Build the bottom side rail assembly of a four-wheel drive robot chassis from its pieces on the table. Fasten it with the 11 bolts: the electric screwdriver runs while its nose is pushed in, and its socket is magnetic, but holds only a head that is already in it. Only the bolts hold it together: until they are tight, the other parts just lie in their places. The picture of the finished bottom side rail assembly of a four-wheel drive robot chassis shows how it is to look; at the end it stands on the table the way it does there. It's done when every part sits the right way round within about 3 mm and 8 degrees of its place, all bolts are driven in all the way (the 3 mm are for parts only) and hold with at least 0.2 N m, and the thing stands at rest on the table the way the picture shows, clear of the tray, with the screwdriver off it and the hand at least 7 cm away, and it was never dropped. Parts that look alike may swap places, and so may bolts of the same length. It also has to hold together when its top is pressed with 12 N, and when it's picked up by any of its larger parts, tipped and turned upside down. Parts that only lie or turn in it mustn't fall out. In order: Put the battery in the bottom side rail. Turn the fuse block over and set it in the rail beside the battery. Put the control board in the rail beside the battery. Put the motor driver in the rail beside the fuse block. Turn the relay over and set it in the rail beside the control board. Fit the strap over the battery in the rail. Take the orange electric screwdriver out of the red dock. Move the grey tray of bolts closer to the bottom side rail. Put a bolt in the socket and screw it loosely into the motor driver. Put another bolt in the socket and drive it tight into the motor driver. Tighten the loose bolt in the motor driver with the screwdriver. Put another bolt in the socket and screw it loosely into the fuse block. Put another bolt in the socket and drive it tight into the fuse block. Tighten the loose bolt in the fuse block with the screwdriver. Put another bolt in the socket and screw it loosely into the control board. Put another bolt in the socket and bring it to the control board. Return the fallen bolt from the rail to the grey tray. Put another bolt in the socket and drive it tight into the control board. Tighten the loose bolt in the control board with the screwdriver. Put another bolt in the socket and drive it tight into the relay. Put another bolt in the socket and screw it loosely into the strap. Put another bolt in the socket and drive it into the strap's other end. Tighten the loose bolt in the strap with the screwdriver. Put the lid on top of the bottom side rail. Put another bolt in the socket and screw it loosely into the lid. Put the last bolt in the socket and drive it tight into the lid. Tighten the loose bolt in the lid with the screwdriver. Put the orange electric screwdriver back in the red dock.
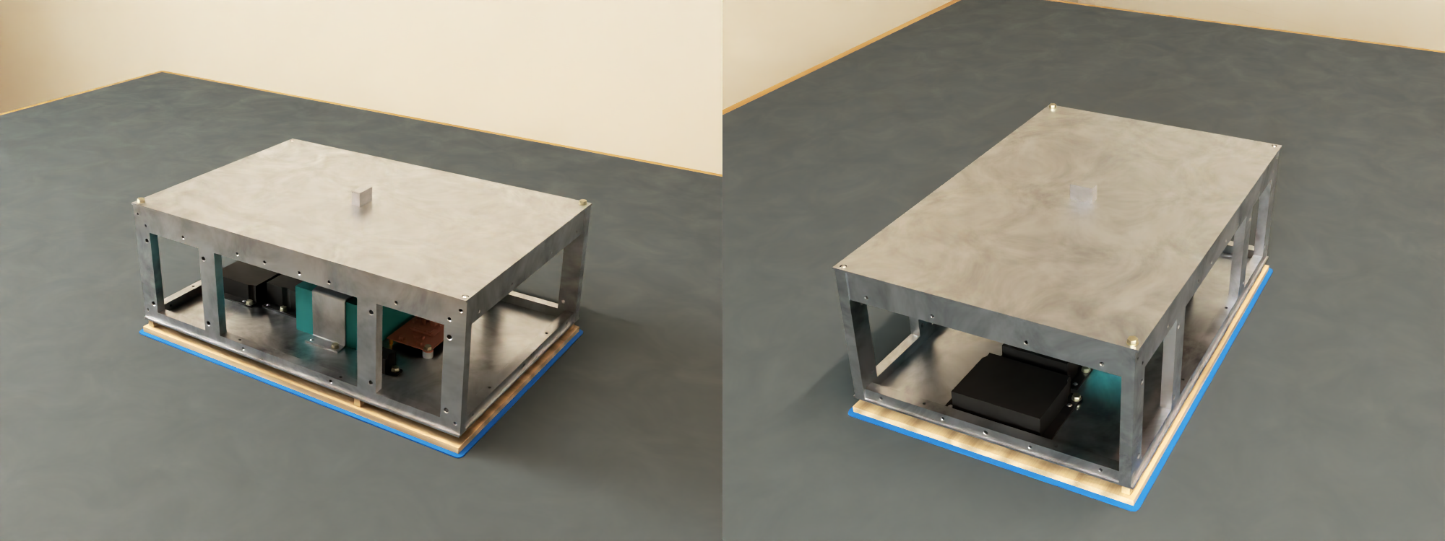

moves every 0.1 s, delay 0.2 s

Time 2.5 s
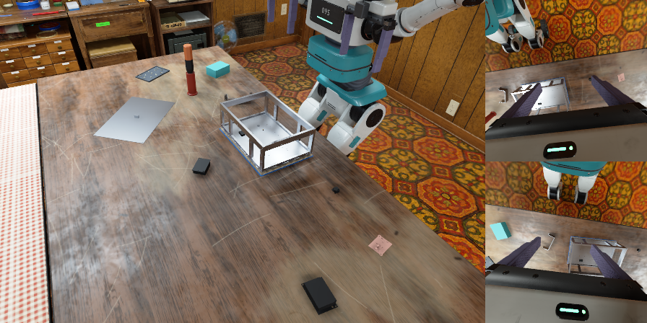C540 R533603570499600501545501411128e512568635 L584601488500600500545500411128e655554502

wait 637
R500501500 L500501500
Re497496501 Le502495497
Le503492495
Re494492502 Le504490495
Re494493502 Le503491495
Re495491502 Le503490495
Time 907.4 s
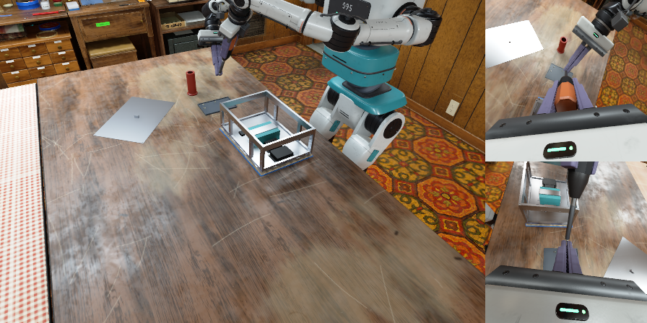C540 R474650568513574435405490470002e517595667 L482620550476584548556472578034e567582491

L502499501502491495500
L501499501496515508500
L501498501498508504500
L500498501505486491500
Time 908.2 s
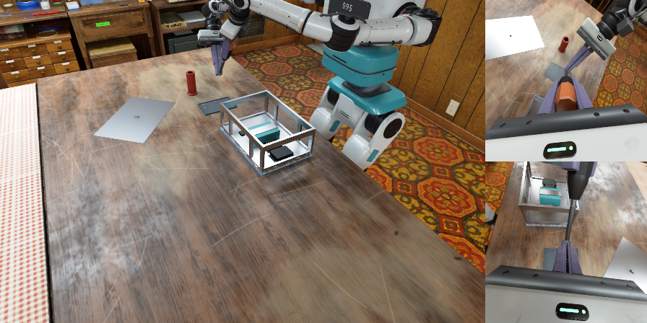C540 R474650568513574434405490470002e517595667 L482620550476585548552470580034e567581492

L502499500503493496500
L501499499495519511500
L501499500490535519500
L501499500490537520500
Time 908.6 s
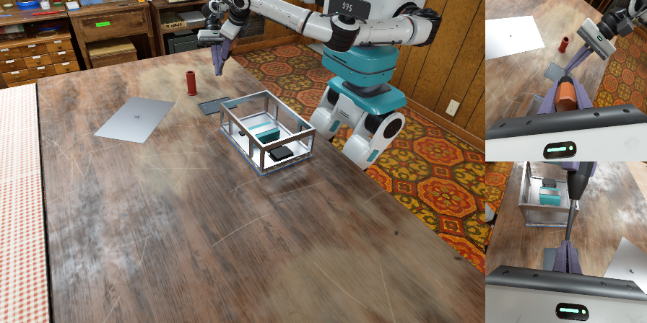C540 R474650568513574435405490470002e517595667 L482620550476584548549468581034e567582491

hold
L501499500500501500500
L501499500502494496500
hold
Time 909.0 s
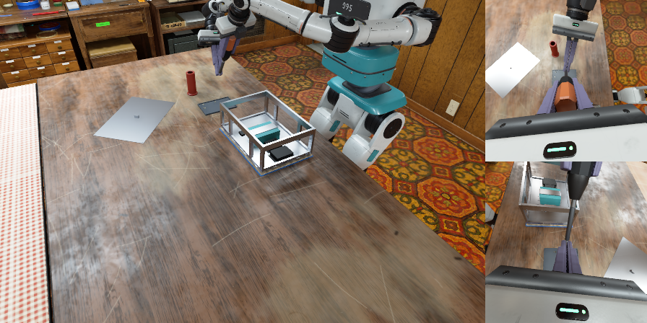C540 R474650568514574435405490469002e517595667 L482620551476584548584493554034e567582491

hold
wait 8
R500499500500500500514
R500500500500500500508
hold
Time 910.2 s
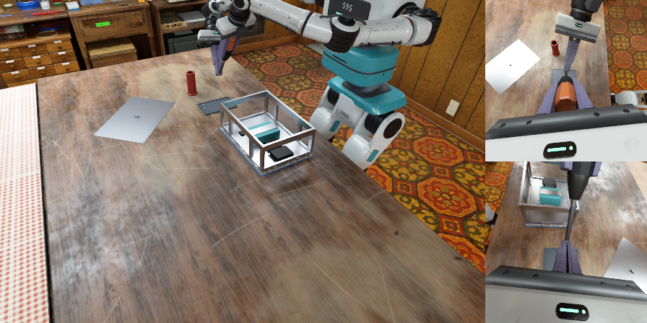C540 R474650568514574435405490469002e517595667 L482620551476584548580490558034e567582491

hold
hold
hold
L500498500
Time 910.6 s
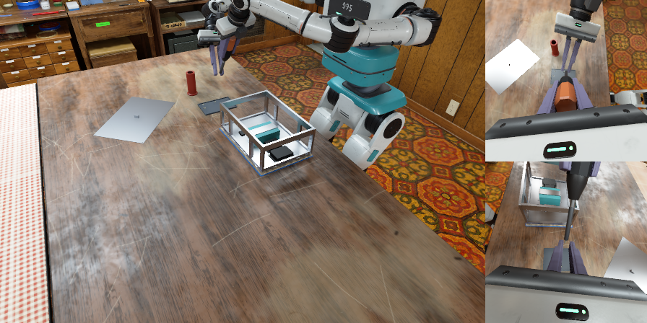C540 R474650568513574435405490469010e517595667 L483620551476584548581489558034e567582492

hold
hold
hold
hold
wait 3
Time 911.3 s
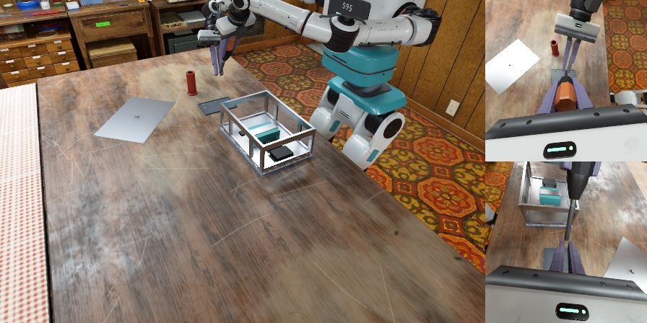C540 R474650568514574435405490469010e517595667 L483620551476584548581489558034e567582492

hold
hold
hold
hold
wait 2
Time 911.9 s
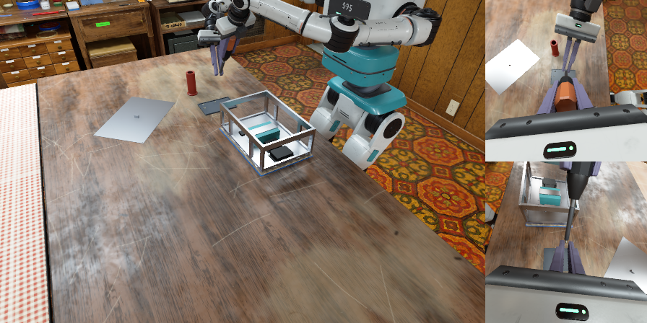C540 R474650568514574435405490469010e517595667 L483620551476584548581489558034e567582492

hold
hold
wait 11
R500499501 L501497499
R500497503 L502494497
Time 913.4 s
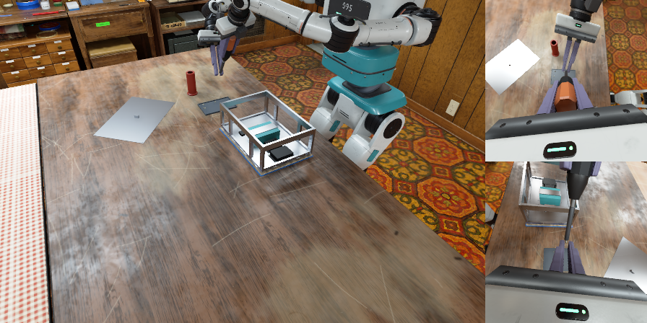C540 R474650568514574435405490469010e517595667 L483620551476584548581489558034e567582492

R499496505501500500500 L508491493498499499500
R497496507503499501500 L517492489495497496500
R493502507508499503500 L526495484492494493500
R490514503513498505500 L536499481489491489500
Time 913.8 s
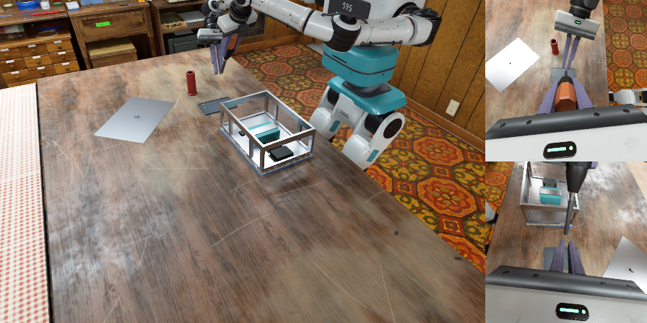C540 R473649569513575435405491469010e518595667 L485618549477586546580490559034e568581490

R487524498517496507500 L542501478487489488500
R484530496521495508500e483492462 L545502476486488487500
R482531497523495508500 L546502476485488488500
R482531498524495508500 L547502476484488489500
